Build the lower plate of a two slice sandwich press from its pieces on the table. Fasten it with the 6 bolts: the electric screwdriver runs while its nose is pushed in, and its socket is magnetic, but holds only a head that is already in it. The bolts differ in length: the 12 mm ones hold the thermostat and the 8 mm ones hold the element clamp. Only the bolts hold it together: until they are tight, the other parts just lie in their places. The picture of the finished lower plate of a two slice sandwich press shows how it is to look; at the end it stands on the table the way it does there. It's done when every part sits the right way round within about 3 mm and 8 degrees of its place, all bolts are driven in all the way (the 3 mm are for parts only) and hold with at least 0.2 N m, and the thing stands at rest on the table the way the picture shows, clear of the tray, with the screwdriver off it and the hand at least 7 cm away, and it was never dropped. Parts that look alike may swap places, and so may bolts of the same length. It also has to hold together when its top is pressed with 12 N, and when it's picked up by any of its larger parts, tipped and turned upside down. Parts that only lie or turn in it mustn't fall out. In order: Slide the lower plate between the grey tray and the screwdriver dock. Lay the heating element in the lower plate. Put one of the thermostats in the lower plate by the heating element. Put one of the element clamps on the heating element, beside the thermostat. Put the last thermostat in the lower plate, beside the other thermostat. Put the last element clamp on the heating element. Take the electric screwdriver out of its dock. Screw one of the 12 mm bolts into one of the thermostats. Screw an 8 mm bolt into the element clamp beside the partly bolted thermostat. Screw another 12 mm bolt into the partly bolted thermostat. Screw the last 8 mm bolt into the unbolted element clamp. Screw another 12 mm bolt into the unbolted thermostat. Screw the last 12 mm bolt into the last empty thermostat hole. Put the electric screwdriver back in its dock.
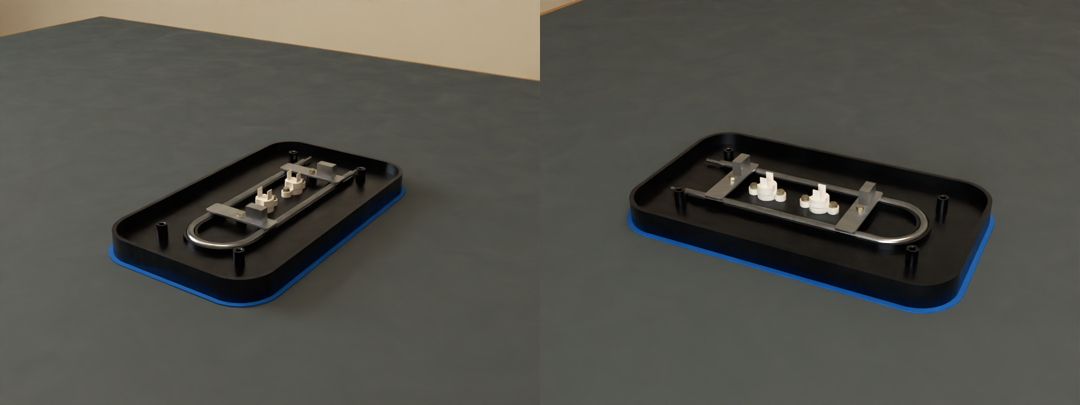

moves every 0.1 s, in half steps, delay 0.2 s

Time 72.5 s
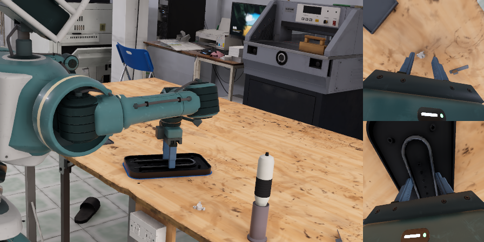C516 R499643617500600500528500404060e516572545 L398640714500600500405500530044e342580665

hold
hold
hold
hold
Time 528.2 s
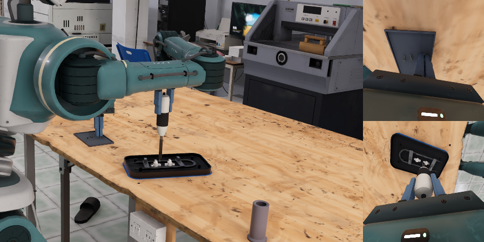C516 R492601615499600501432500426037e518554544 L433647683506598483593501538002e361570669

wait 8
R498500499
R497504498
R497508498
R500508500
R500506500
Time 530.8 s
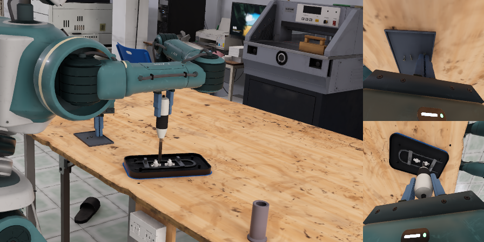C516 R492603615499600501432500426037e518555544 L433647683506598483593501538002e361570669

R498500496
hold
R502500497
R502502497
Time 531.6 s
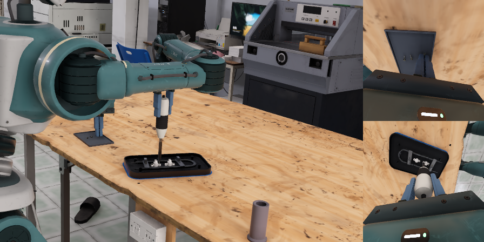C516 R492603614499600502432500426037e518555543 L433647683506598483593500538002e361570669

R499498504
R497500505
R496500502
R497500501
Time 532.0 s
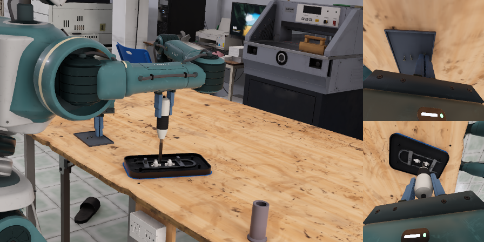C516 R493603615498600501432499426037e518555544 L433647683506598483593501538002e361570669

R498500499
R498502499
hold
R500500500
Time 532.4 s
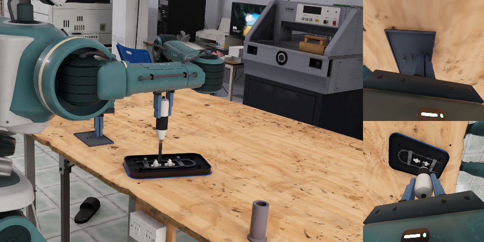C516 R492604615499600500432500426037e518555544 L433647683506598483593501538002e361570669

hold
hold
R502498501
hold
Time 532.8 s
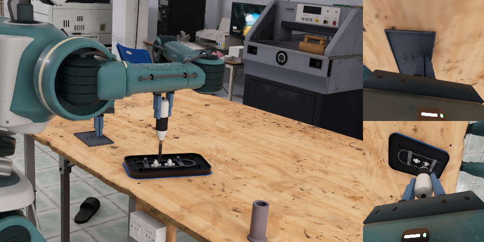C516 R492604615499600501432500426037e518555544 L433647683506598483593501538002e361570669

hold
R500502500
R500506500
R500510500
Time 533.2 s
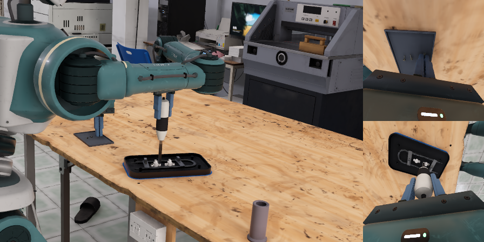C516 R492604615499600500432499426037e518555544 L433647683506598483593501538002e361570669

hold
R500508500
R500508500
hold
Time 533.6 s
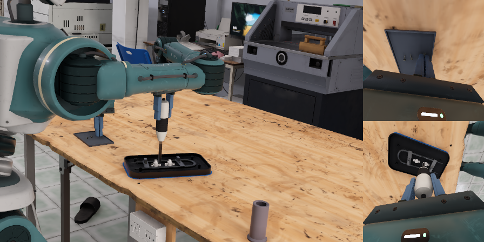C516 R492605614499600501432500426037e518556544 L433647683506598483593500538002e361570669

hold
R502510501
hold
hold
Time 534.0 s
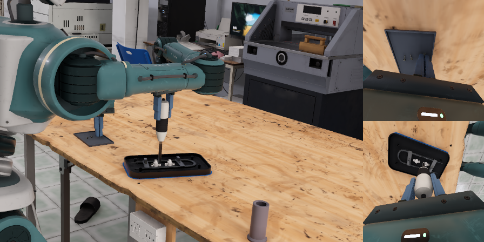C516 R492605614499600501432500426037e518556544 L432647683506598483593500538002e361570669

hold
hold
hold
hold
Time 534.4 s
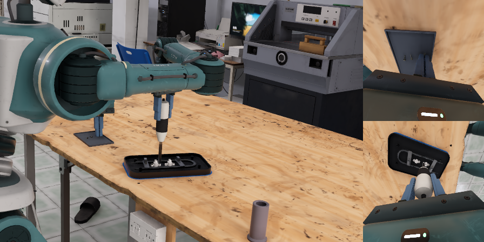C516 R492605614499600501432500426037e518556544 L432647683506598483593500538002e361570669

R500510500
hold
hold
hold
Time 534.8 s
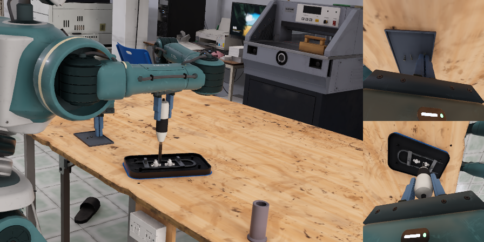C516 R492606614499600501432500426037e518556544 L432647683506598483593500538002e361570669

hold
hold
hold
hold
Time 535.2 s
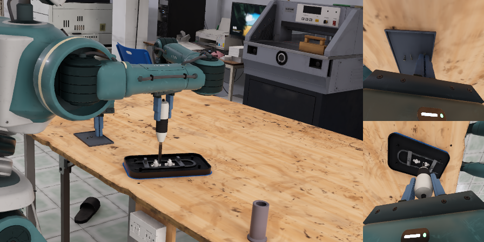C516 R492606614499600501432500426037e518556544 L432647683506598483593500538002e361570669

hold
R502510501
hold
hold
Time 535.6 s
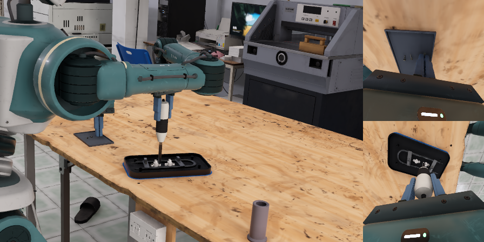C516 R492606614499600501432500426037e518556544 L432647683506598483593500538002e361570669

hold
hold
hold
hold
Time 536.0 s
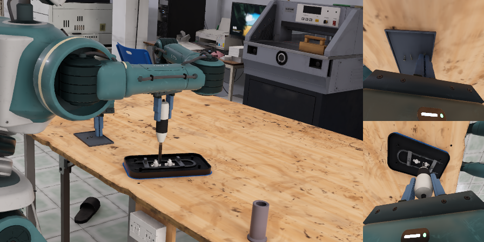C516 R492606615499600501432499426037e518556544 L432647683506598483593500538002e361570669

R500510500
hold
hold
hold
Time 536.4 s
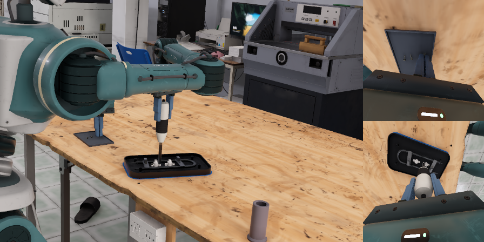C516 R492606614499600501432500426037e518556544 L432647683506598483593500538002e361570669

hold
hold
hold
hold
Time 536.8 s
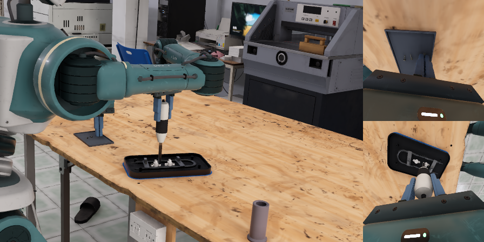C516 R492606614499600501432500426037e518556544 L432647683506598483593500538002e361570669

hold
R502510501
hold
hold
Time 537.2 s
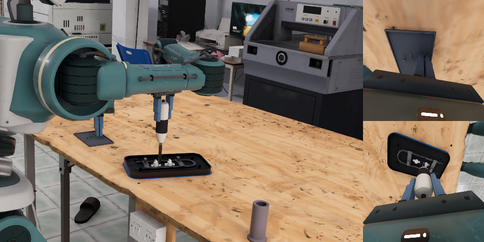C516 R492606614499600501432500426037e518556544 L432647683506598483593500538002e361570669

hold
hold
hold
hold
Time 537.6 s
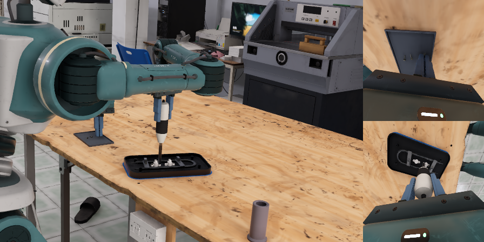C516 R492607615499600500432499426037e518557544 L432647683506598483593500538002e361570669

R500510500
hold
hold
hold
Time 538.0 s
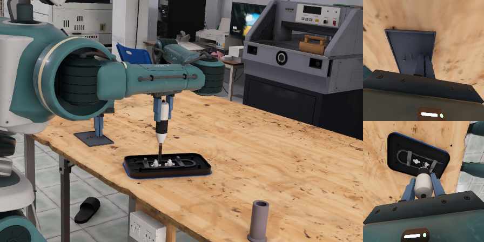C516 R492607615499600501432500426037e518557544 L432647683506598483593500538002e361570669

R502508501
Re500526500
hold
hold
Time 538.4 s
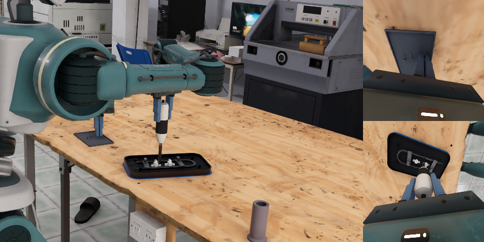C516 R492607615499600501432500426037e518557544 L432647683506598483593500538002e361570669

hold
hold
hold
hold
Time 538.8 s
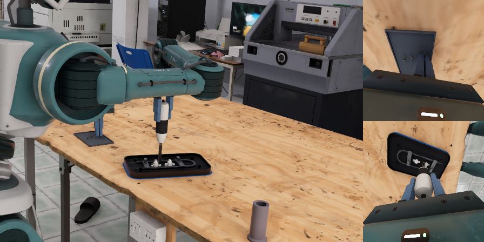C516 R492607615499600500432500426037e518559544 L432647683506598483593500538002e361571669

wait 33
R500508500 L500496500
R500500500 L502476501
R499492502 L504456498501502498500
R500482500 L510442488502508494500
R500470500 L519442472503518488500
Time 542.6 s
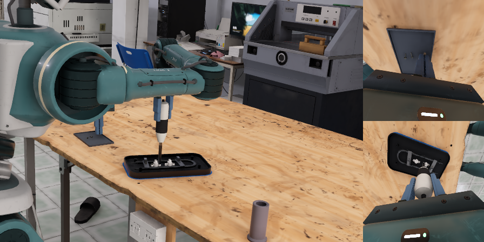C516 R492606615499600501432500426037e518559544 L433644683506598484593500537002e360571669

R503448495 L537458448505534477500
R505440484 L551480426508546469500
R517442463 L559494414510554463500
R525450440 L560498408514554461500e497506498
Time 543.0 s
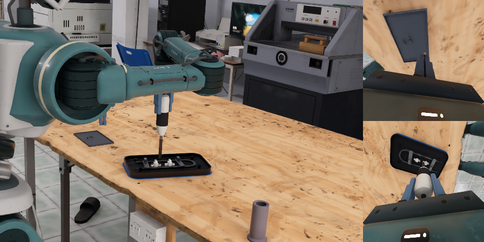C516 R493599614499600501432500426037e518556544 L438634675515598485597488520002e357568669

R534464422e527466422 L563500408516554461500
R532474418 L565502409518554462500e516514501
R528480432 L565502409521552461500
R520482451 L566498407524550460500
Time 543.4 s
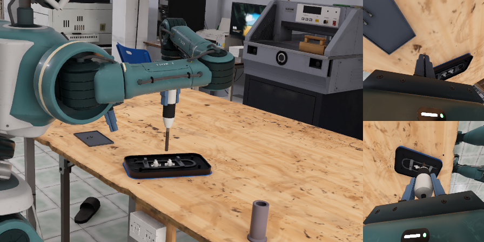C516 R498590601499600502432501426037e522550533 L452633657535592485590462480002e357570669

R515490467 L563502405528548461500
R509492475 L563500408531546460500
R507494483 L562498409534544460500
R505496489 L559498410537544462500
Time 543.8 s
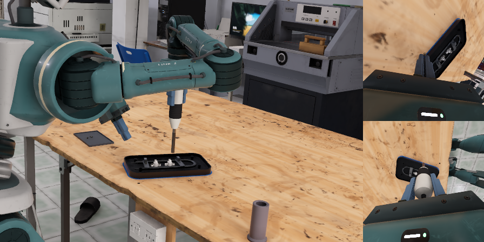C516 R502587591499600501432500426037e525548522 L466633637555582485563448442002e364575669

L559496410540542461500
L561496411541538463500
L560494413542534461500
L560494413545534460500
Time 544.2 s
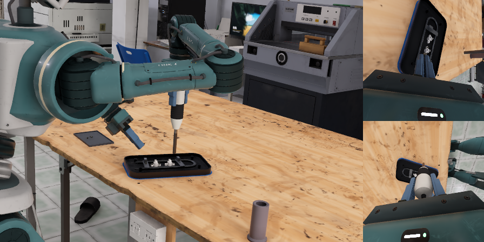C516 R503587589499600501432500426037e526548519 L479633618571569486526455414002e375584667

L559496410547532461500
L557498413545528465500
L552502431535520473500
L546508456525514480500
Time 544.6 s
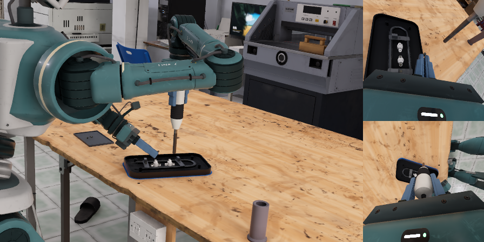C516 R503587589499600501432500426037e526548519 L491632599584552487495483402002e389595660

L534508477514508490500
L524508489
L517506497
L513504499
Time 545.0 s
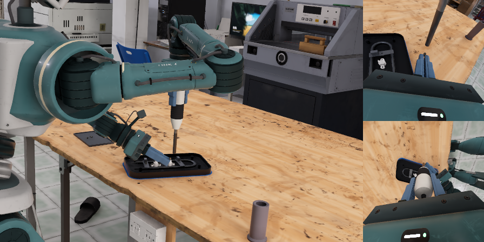C516 R503587589499600501432500426037e526548519 L500633590589544486485500401002e399601653

hold
hold
hold
hold
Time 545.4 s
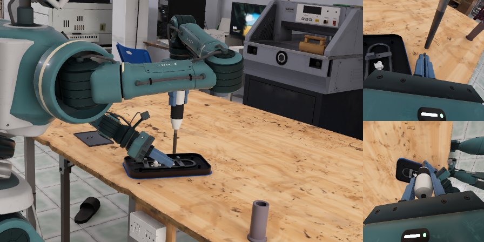C516 R503587589499600501432500426037e526548519 L502634590589544486485500401002e401602652

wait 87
R500500500
R500506500
R500510500
R500510500
R500508500
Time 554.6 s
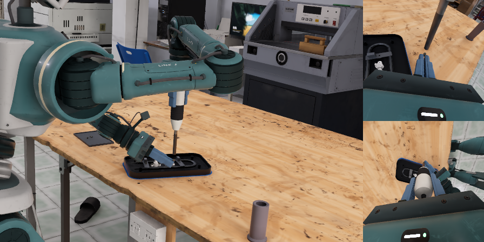C516 R503588589499600501432500426037e526549519 L502634590589544486485500401002e401602652

R500508500
R500508500 L500498500
R500508500
R500506500
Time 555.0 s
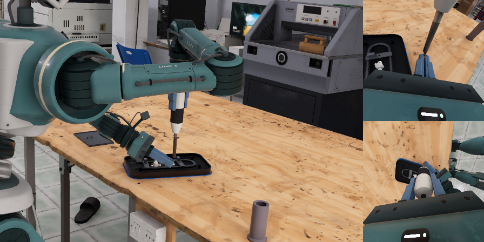C516 R503590589499600501432500426037e526550519 L502634590589544486485500401002e401602652

R500504500
R500502500 L498500499501500498500
R500498500 L500498500500500500500
hold
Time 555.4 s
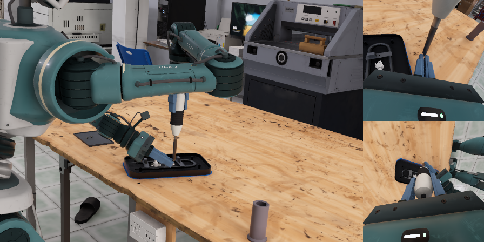C516 R503592589499600501432500426037e526551519 L502634590589544486485500401002e401601652

hold
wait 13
R497498501
R496498499
R494500498
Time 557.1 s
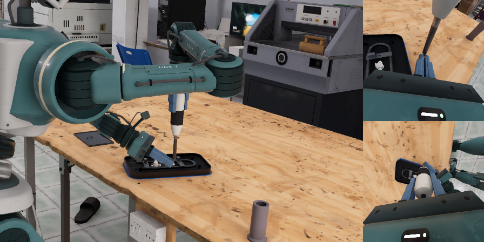C516 R503591589499600501432500426037e526551519 L502634590589544486485500401002e402601652

R497500498
R499500497
R502500497499496502500
R504498498500482500500
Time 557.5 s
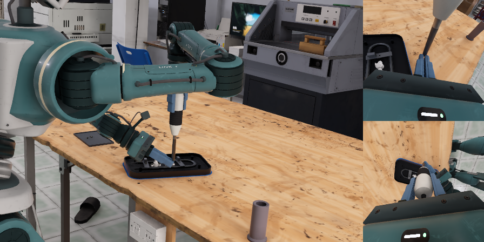C516 R502591589499600501432501426037e526551519 L502634590589544486485500401002e401601652

R504500501500468500500
R502500504498462499500
R499500504498460499500
R498498503500460500500
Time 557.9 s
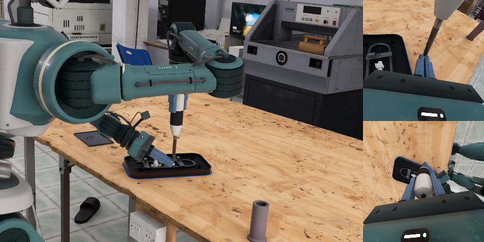C516 R503591589499600501442500419037e526551518 L502634590589544486485500401002e402601652

R497498501500460500500
R497498501500460500500
R498498499500464500500
R498498499502478501500
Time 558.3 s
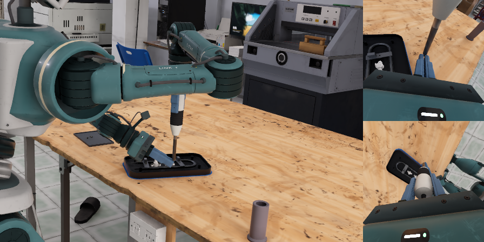C516 R503592590499600500467500405037e526552520 L502633590589544486485500401002e402601652

hold
hold
R500500500499500502500
hold
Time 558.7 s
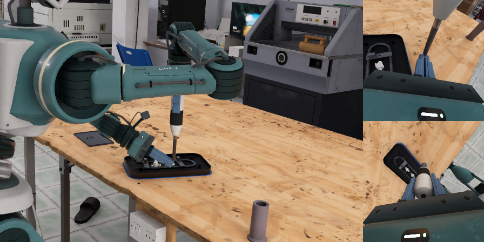C516 R503591590500600501484501401037e526552519 L502633590589544486485500401002e401601652

hold
R498498499e500528507
hold
hold
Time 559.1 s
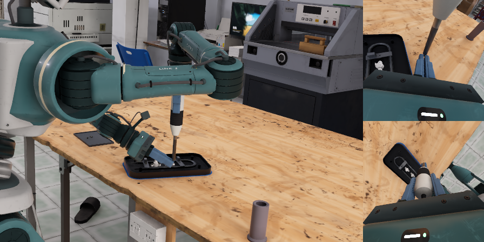C516 R503592590499600500484500401037e526552519 L502634590589544486485500401002e401601652

hold
hold
hold
hold
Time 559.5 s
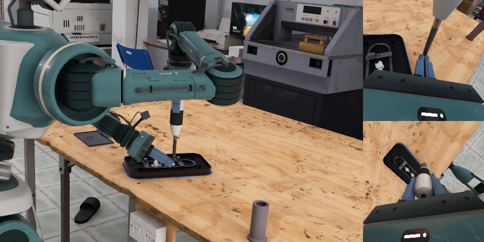C516 R503591590500600501484500401037e526556520 L502633590589544486485500401002e402602653

hold
R498500499500496500500
R497500501500482500500
R497498501499468502500
R498498499499460502500
R499498497499460502500
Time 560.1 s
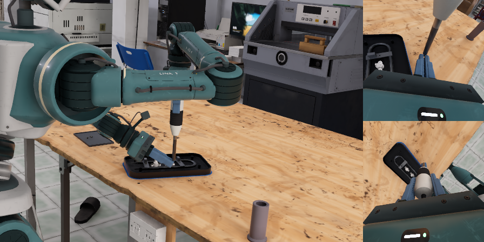C516 R503592590500600501489501401037e526556520 L502634590589544486485500401002e402602653

R501500498499460502500
R502500501499460502500
R501498503499460502500
R497498501498464499500
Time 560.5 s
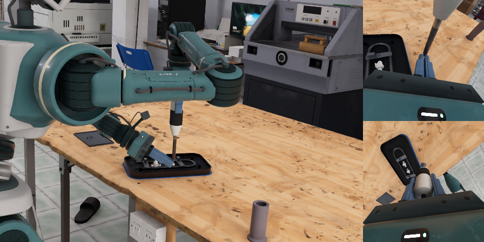C516 R503592590500600501518501402037e526556520 L502634590589544486485500401002e402602653

R497498501500478500500
hold
hold
hold
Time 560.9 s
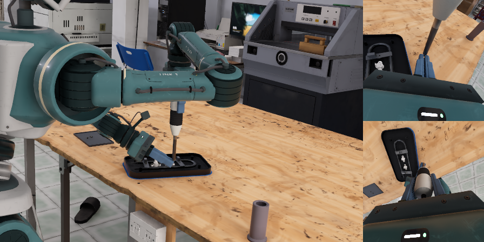C516 R503592590500600500541500409037e526557521 L502633590589544486485500401002e402602653

Re499512504
hold
hold
hold
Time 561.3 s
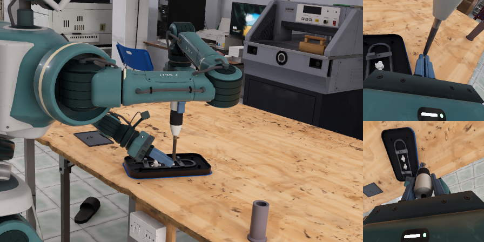C516 R503591590500600500541500409037e526558521 L502633590589544486485500401002e402602653

hold
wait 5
R497498501499490502500
R497498501499476502500
R497498501500464500500
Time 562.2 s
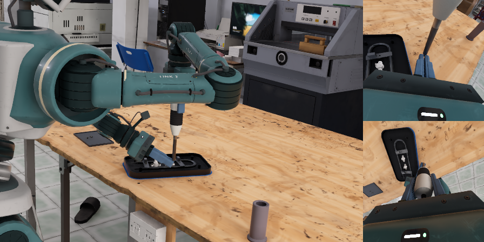C516 R503592590500600500541500409037e526558521 L502633590589544486485500401002e402602653

R498500499500460500500
R499498497499460502500
R501498498499460502500
R500498500499460502500
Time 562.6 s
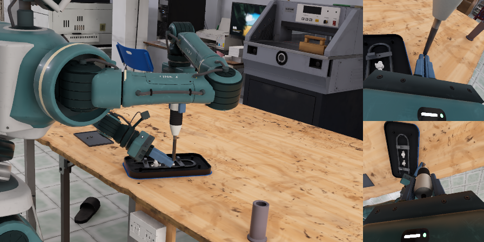C516 R502592590501600500561500420037e526559522 L502633590589544486485500401002e402602653

R499500502500460500500
R497500501500468500500
hold
R498498499499496502500
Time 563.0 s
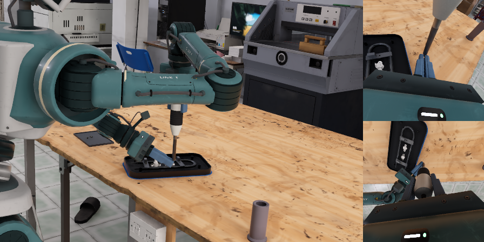C516 R502592590500600501581500441037e526559521 L502633590589544486485500401002e402602653

hold
hold
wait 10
R497498501499508502500
R497498501499522502500
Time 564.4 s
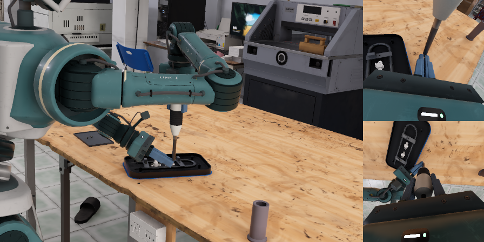C516 R502592590501600501585500447037e526559522 L502633590589544486485500401002e402602653

R498498499499534502500
R499498497499540502500
R502498497499540502500
R503498499499540502500
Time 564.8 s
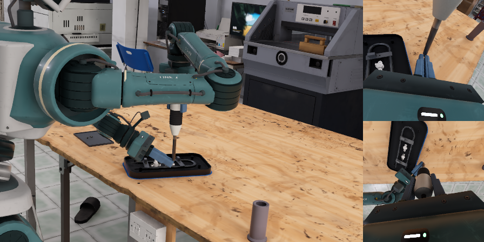C516 R502591590501600500577500436037e526559522 L502633590589544486485500401002e402602653

R503498499500540500500
R500498500500540500500
R498498499500534500500
hold
